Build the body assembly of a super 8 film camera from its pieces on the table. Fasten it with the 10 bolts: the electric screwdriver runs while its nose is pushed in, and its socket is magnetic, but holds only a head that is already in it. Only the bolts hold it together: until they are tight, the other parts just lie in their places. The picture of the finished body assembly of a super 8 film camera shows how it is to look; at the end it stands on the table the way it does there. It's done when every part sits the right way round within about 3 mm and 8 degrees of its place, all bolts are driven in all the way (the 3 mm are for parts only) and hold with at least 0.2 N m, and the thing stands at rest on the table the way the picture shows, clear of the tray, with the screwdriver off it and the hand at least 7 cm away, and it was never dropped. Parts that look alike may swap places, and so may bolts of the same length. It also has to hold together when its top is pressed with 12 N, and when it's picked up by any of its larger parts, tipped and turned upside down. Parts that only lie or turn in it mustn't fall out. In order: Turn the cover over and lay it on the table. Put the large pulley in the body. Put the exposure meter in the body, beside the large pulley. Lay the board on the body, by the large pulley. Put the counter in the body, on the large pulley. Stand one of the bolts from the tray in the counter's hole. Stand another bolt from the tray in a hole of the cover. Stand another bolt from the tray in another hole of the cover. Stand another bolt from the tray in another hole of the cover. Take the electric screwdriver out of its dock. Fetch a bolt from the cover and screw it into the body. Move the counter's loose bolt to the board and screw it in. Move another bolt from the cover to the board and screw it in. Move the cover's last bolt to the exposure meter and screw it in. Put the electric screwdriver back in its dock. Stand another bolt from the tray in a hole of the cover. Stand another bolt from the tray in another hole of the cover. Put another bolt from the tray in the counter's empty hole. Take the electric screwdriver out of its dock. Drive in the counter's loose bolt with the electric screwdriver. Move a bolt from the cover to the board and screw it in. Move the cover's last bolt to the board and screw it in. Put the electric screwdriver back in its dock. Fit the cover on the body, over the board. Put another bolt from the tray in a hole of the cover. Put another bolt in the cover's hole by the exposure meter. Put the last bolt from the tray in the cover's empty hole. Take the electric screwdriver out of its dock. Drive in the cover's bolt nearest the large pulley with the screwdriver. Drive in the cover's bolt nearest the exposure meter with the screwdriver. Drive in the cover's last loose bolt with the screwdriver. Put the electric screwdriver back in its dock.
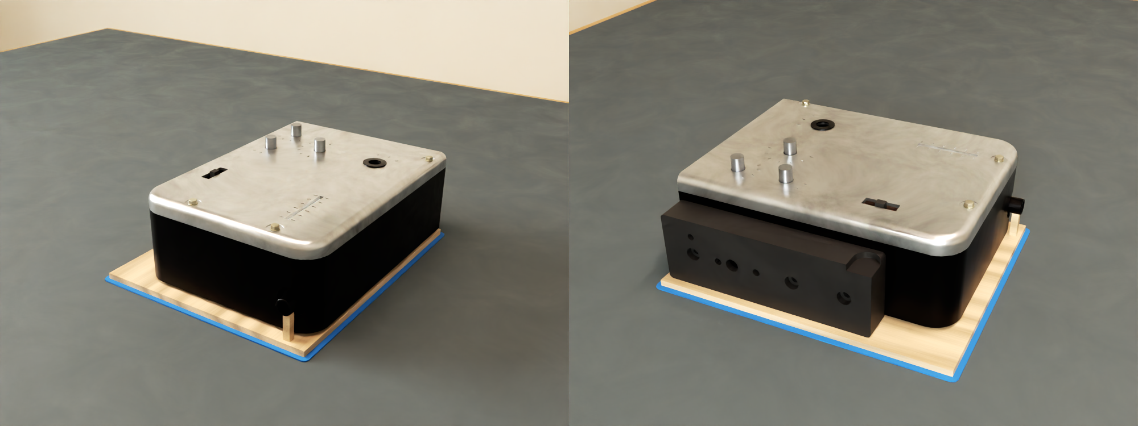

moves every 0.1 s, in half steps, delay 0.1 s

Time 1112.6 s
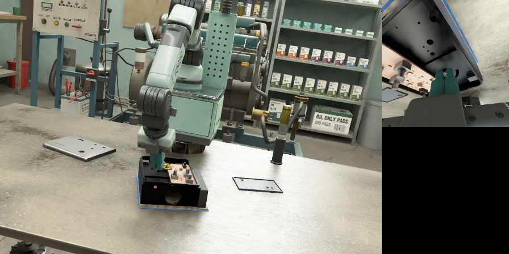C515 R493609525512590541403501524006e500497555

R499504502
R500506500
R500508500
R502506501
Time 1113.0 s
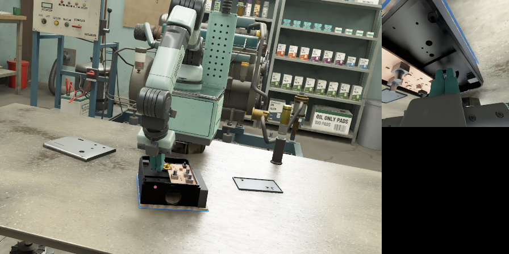C515 R493611525512590541403501524006e500498554

R502504501
hold
R499502502
hold
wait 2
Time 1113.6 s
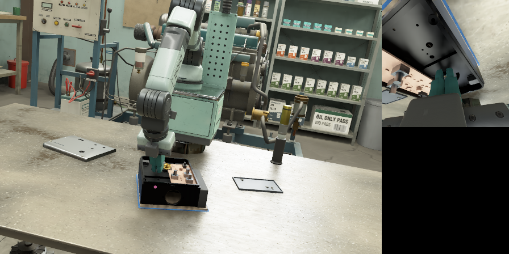C515 R493611525512590541403501524006e499498554

hold
hold
R499502502500500500515
R499502502500500500504
R499500502
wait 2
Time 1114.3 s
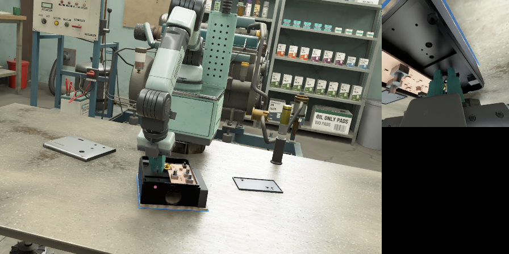C515 R493611525512590541403501524010e499498554

hold
hold
hold
hold
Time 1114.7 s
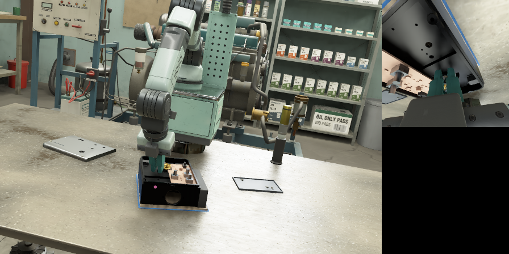C515 R493611525512590541403501524010e499498554

hold
hold
hold
hold
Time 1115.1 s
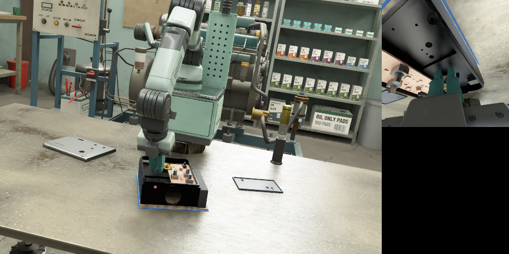C515 R493611525512590541403501524010e499498554

hold
hold
hold
hold
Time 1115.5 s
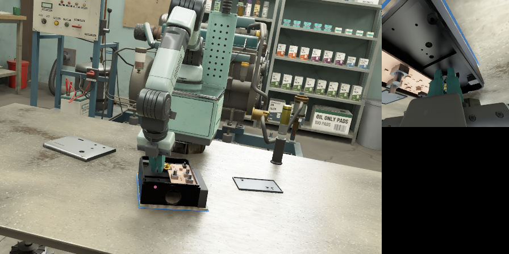C515 R493611525512590541403501524010e499498554

hold
hold
hold
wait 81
R500496500
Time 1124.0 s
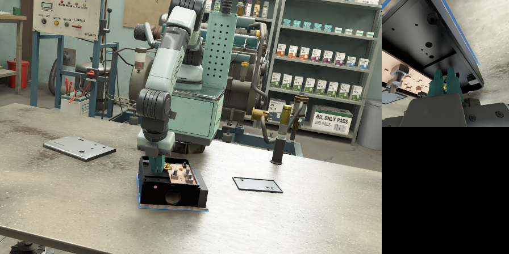C515 R493611525512590541403501524010e499498554

R501490498
R503478497
R506464496500498500505
R517450496500494500500
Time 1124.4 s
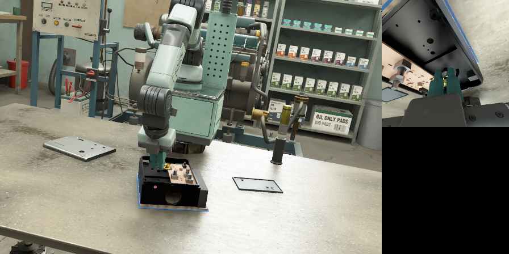C515 R494607524512590541403501524010e500495556

R534438497498490499500
R554430501496486500500
R568426504496482500504
R573430507496480500500
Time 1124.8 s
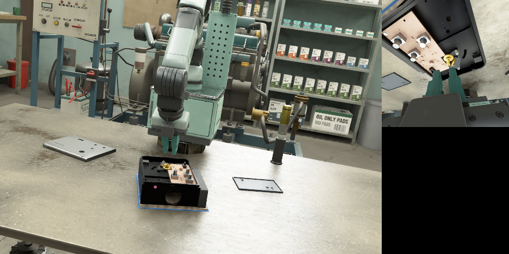C515 R506590525507592539401502512019e507484561

R579430509496480500504
R582430512496478500500
R584430516496476500504
R585434520494476500500
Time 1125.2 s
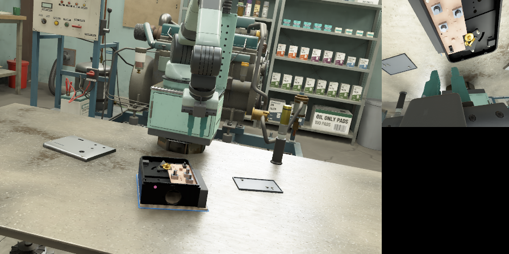C515 R524575528500593536400502495027e516473570

R585442525494476500504
R584458528494474500500e543470542
R593468532494472498505
R594480539493472497500
